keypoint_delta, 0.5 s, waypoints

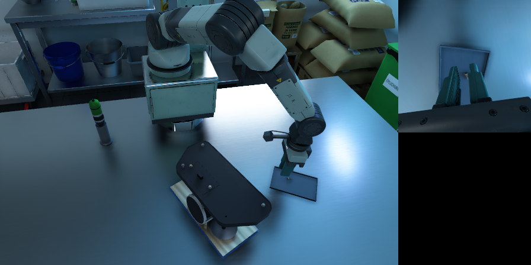R 292 700 558, -5 100 3, 5 -2 100, 18. Camera 1517, 1 69 72, 100 -2 0

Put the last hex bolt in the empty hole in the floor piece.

R505517507514499493508501493
